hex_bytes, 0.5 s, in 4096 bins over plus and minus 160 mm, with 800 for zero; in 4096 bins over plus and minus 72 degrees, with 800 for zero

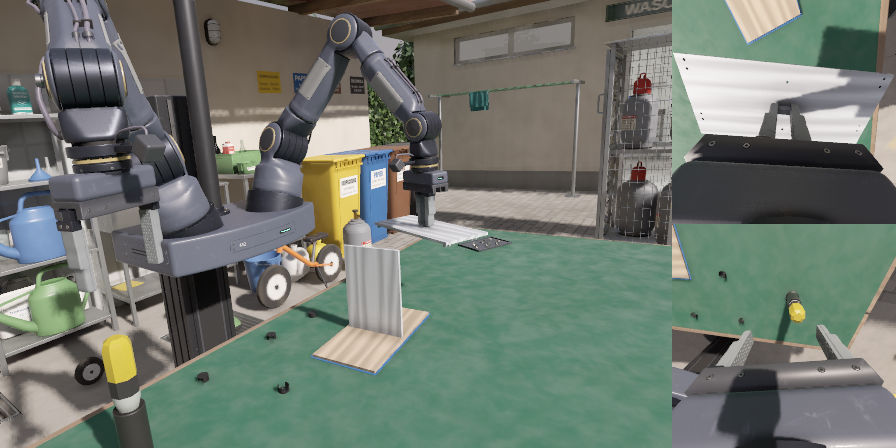R -279 156 520, 0 100 1, -40 1 -92, 92. L 202 246 1037, 1 100 0, -48 1 87, 17. Base. Camera 436, -2 23 97, 100 7 0

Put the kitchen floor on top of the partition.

7C195AA6E8067FF7DB74EB416115B8808807A41FFB800800800
